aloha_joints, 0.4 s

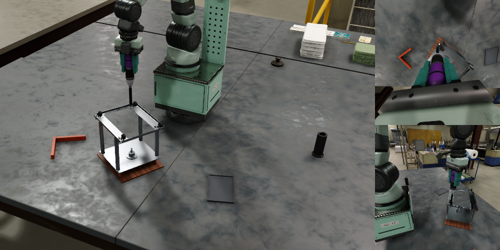R joints 13 4 0 125 0 51 -25, 329 -108 343, 0 0 -100, -21 98 0, 33. Camera 1627 648 1026, -79 -31 -53, -39 92 4
[0.231, 0.071, -0.003, 2.186, 0.001, 0.882, -0.443, 0.35]

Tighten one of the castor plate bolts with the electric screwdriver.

[0.231, 0.080, -0.003, 2.195, 0.001, 0.864, -0.443, 0.00]
